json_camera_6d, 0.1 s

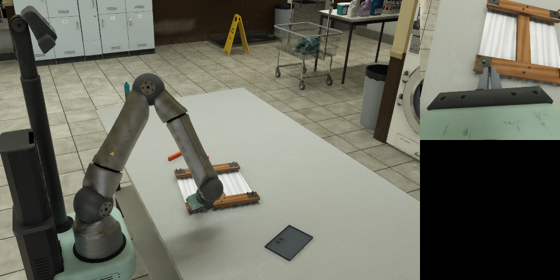R -38 230 1467, -19 35 92, 89 -34 31, 6. Base. Camera 919, 0 -89 -45
{"arm": {"position": [-0.038, 0.230, 1.467], "rotation": [-0.425, -0.871, 0.246, 0.886, -0.344, 0.310], "gripper": 0.006}, "base": [0.000, 0.000, 0.000]}

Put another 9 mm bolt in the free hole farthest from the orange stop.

{"arm": {"position": [-0.039, 0.232, 1.471], "rotation": [-0.422, -0.868, 0.260, 0.884, -0.331, 0.330], "gripper": 0.000}, "base": [0.000, 0.000, 0.000]}
